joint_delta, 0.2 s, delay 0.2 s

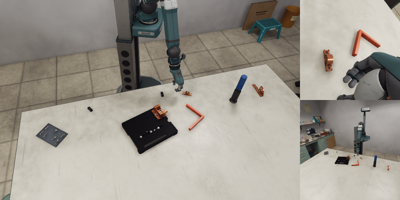R joints 63 40 114 3 -6, 299 -437 64, -17 17 -97, 52 -82 -23, 25, tips 15 27 125, 24 67 125, 7 67 125. Torso joints 636. Base. Camera 267 -1397 1047, -9 64 -76, 99 14 0

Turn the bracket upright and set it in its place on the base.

R504492557381650501t500500500i500501500m500500500 B500500500
